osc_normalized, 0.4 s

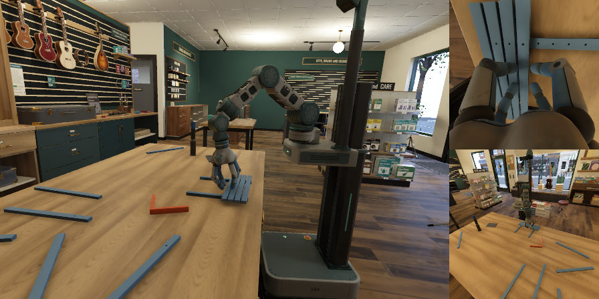R 477 336 41, -19 4 -98, 58 -81 -14, 42, tips 0 -31 158, 31 0 158, 0 30 157, -31 0 158. Base. Camera 474 1295 398, 2 -98 -21, -100 -3 4

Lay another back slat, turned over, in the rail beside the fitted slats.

[0.009, 0.045, 0.204, -0.032, -0.139, 0.002, 0.30, 0.000, -0.047, 0.001, 0.045, 0.000, -0.001, 0.000, 0.037, -0.002, -0.033, 0.000, -0.001, 0.000, 0.000, 0.000]
